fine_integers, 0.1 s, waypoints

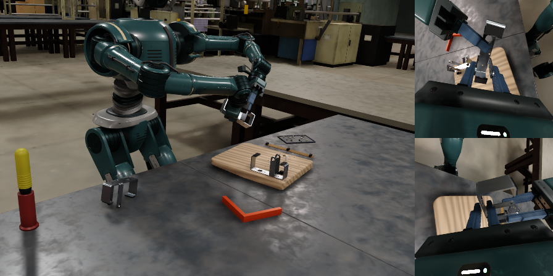R 404 59 952, -41 61 -68, -7 72 69, 15. L 419 124 969, 7 -72 -69, -75 41 -51, 36. Base. Camera 1056 -1209 1353, -48 81 -33, 85 53 5
40373,5890,95198,3107,-25727,-10015,1451,41865,12358,96898,11402,-24040,10807,3596,0,0,0

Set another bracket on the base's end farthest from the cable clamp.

41367,4265,97021,2984,-25789,-9878,1451,41821,12409,97009,11542,-24003,10671,17,-6,-45,2
